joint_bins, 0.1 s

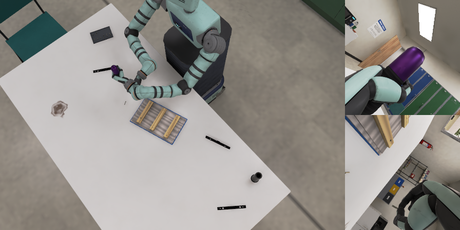R joints 61 17 -62 96 7 -93 25, 583 18 161, 81 -51 -29, 53 84 -1, 0, tips 14 34 91, 16 44 92, 6 36 58. L joints 57 13 -9 76 127 -63 45, 566 -35 368, -48 -85 21, -88 46 -11, 0, tips 31 -52 87, 17 -28 65, 5 -27 62. Torso joints 219. Base. Camera 833 875 1909, -19 -29 -94, -76 65 -5

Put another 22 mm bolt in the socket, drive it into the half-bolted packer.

128 128 128 128 128 128 128 1 128 128 128 128 128 128 128 128 128 128 128 128 128 128 128 128 0 128 128 128 128 128 128 128 128 128 128 128 128 128
